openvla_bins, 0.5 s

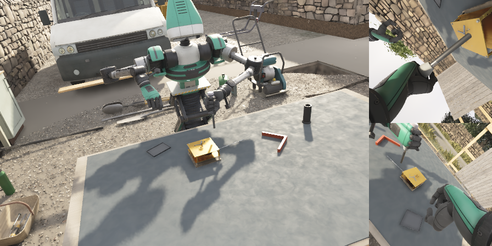R -138 -68 1367, 15 87 47, 57 32 -76, 3, tips 18 34 107, 18 60 108, 6 43 74, -10 41 66, -21 39 60. L 136 -58 1243, 3 51 -86, 98 -20 -9, 0, tips 35 -66 102, 20 -38 68, 6 -37 68, -9 -32 64, -22 -31 60. Base. Camera 1563, -14 -87 -47

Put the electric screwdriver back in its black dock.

128 128 128 128 128 128 7 128 128 128 128 128 128 128 128 128 128 128 128 128 128 128 216 100 142 123 95 109 0 128 128 128 128 128 128 128 127 128 127 127 128 128 128 128 128 128 128
